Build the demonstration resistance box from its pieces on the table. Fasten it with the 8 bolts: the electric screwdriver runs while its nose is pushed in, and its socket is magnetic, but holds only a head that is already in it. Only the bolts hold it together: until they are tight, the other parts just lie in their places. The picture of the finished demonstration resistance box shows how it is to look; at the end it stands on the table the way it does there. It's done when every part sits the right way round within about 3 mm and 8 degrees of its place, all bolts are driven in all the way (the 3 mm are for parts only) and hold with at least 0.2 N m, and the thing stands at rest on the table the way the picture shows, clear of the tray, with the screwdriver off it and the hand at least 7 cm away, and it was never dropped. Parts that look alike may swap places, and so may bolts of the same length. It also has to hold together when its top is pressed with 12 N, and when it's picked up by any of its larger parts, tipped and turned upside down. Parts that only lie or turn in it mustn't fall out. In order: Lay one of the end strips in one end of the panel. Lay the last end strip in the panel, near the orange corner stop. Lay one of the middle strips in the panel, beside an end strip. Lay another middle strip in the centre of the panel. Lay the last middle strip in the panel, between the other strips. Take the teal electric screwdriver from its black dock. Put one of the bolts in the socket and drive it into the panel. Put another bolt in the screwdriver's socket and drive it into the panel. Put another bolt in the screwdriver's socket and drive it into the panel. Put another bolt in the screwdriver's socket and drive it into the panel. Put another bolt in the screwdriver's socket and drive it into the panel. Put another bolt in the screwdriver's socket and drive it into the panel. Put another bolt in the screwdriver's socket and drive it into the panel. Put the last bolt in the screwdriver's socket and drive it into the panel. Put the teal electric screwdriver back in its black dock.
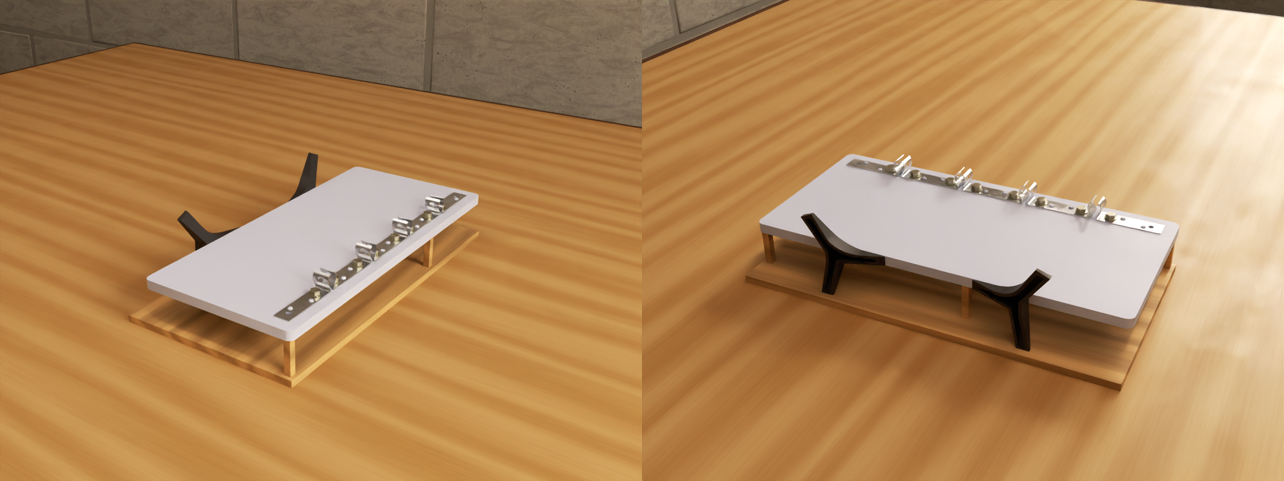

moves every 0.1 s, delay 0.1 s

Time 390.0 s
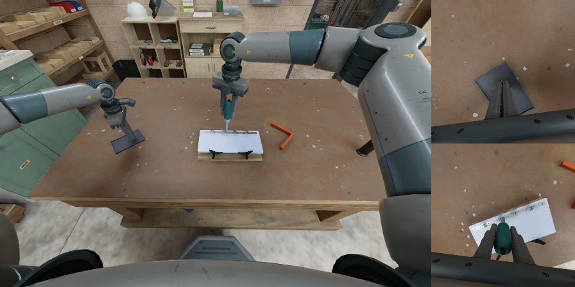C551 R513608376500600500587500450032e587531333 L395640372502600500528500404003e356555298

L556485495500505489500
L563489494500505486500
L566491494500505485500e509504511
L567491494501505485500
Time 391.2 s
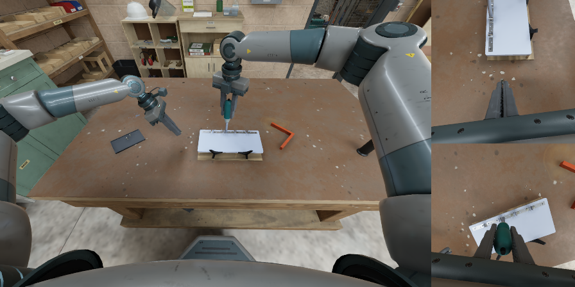C551 R513607376499600500587501450032e587531333 L462628368548588500509495401003e368561310

L568489491503504486500
L568488492503504486500e522514516
L567489493503504486500
L562494494503504487500
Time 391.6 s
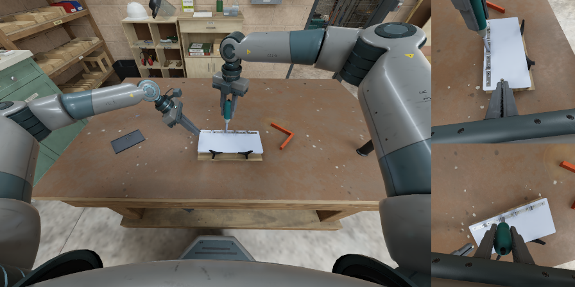C551 R513608376499600500587501450032e587531333 L485625366562579500503497400003e375566316

L553502495503503488500
L537511497502502491500
L521517498
L508519498501500498500
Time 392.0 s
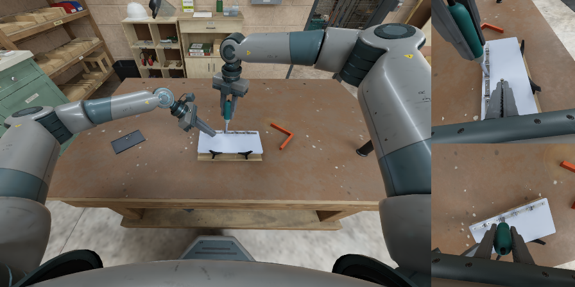C551 R513608376499600500587501450032e587531333 L500628365570571500500500400003e381573319

L502516499
L500512499
L499508500
L499506499
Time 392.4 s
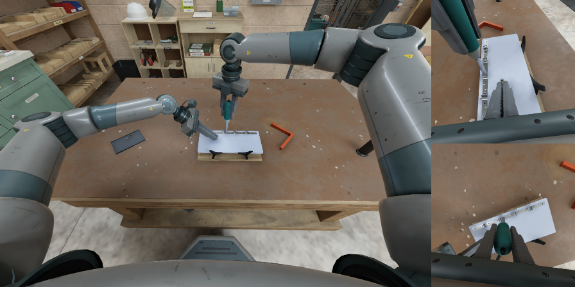C551 R513608376499600500587501450032e587531333 L500633364570571500500500400003e382576318

L499505499
hold
hold
hold
